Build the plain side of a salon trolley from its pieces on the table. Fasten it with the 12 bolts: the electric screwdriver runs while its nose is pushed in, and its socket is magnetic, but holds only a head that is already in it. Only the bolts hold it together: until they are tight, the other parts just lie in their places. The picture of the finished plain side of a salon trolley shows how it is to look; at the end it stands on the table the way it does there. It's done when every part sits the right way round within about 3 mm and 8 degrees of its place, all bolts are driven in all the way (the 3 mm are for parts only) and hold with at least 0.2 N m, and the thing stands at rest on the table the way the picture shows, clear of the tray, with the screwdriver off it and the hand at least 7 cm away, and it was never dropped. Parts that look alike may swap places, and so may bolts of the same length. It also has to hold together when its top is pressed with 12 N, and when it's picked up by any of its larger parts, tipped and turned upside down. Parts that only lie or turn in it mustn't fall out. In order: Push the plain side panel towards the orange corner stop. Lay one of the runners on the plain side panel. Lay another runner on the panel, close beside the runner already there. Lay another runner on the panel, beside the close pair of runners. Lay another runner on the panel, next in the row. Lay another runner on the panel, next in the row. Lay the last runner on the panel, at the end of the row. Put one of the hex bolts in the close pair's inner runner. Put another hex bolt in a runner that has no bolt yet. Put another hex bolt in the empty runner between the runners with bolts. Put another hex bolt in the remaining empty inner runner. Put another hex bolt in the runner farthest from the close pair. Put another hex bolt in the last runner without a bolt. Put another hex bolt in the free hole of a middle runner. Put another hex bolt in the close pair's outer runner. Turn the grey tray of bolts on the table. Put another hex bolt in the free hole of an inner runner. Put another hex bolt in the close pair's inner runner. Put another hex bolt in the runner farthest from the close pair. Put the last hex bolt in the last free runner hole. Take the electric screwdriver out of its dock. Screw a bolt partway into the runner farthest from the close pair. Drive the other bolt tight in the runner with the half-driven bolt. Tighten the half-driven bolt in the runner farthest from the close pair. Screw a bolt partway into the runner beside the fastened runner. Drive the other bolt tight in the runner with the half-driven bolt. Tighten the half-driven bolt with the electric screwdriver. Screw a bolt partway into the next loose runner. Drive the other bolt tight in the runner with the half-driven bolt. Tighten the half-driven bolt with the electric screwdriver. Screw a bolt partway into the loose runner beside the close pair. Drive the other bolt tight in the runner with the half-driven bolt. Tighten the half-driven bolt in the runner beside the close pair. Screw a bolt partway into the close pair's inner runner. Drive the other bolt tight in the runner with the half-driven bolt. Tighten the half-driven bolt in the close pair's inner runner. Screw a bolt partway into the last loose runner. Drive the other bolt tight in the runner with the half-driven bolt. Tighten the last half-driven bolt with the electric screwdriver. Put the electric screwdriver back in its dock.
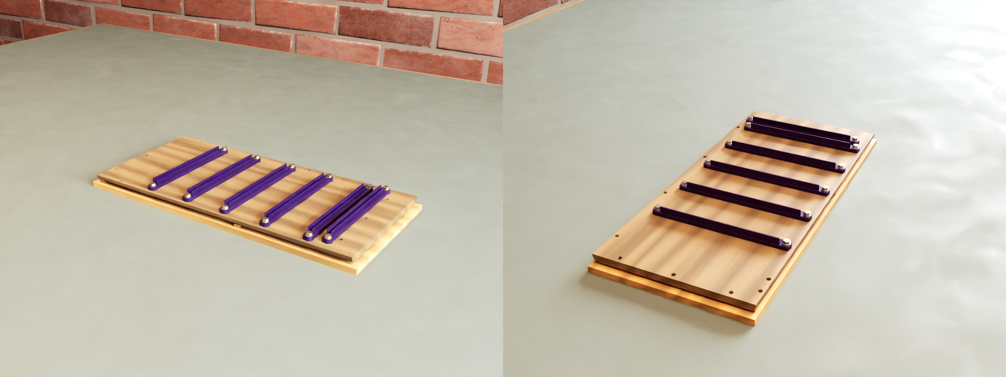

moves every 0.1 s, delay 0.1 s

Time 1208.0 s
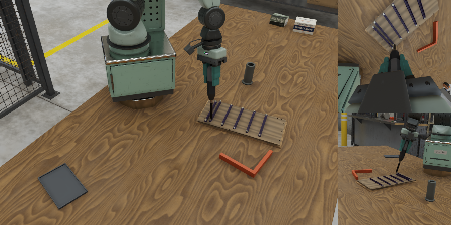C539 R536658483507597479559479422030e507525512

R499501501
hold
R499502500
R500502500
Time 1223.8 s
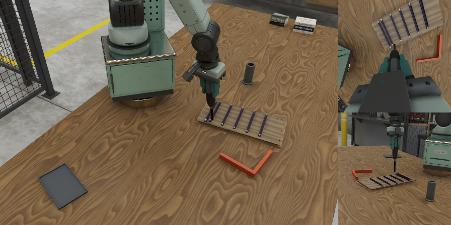C539 R534657467517597516577497436030e477533463

R500500501
R500500501500500501500
hold
R501499501500500501500
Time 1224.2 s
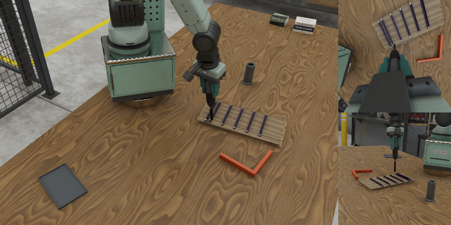C539 R534657468515598516577498437030e478533464

R500499501
R500500502500500501500
hold
R501500501500500501500
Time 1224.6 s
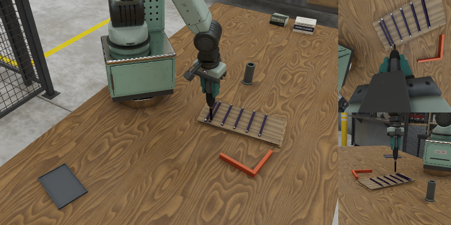C539 R534658468514598516577499436030e479533464

R501500501
R500500501500500501500
R500500501
R501499501500500501500
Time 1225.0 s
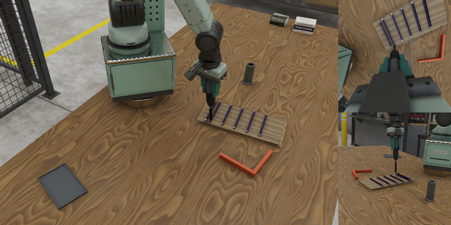C539 R534658469513598516577500437030e480534464

R501499501
R500500501500500501500
hold
R500501501
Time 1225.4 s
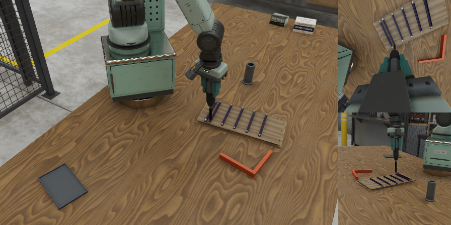C539 R534658469511598515577501437030e481534465

hold
R500501500
R500501500
R502501503498500501500
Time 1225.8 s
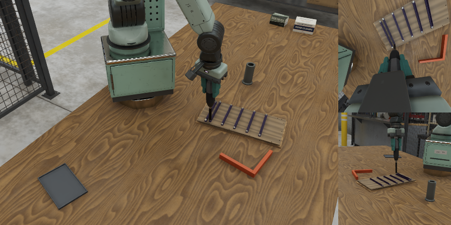C539 R534659469511598515577501437030e481534464

R504500505496500503500
R505500506495500503500
R505500506495500502500
R505500506496500502500
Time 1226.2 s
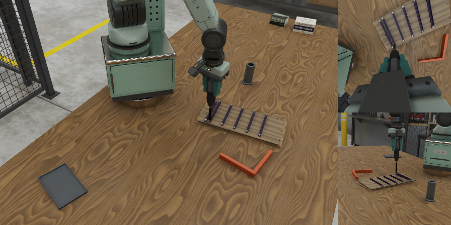C539 R536659471506599510577501436030e488532471

R505501506496500502500
R505501507496500503500
R504500506496500503500
hold
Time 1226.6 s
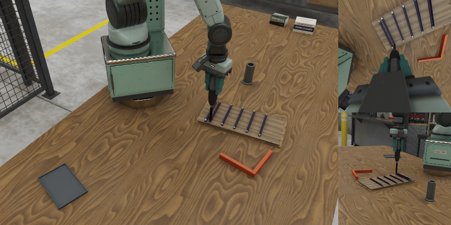C539 R537659474503600504577501436030e493531475

R500499501499500500500
R500499500
hold
Re498502495
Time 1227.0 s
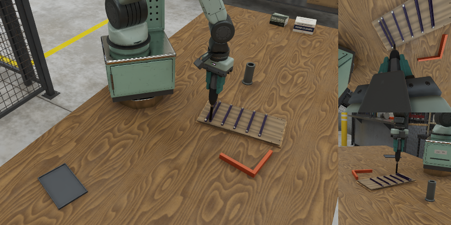C539 R538659475501600502577500436030e495530477

hold
hold
R500500500500498500500
R500500500500495500500
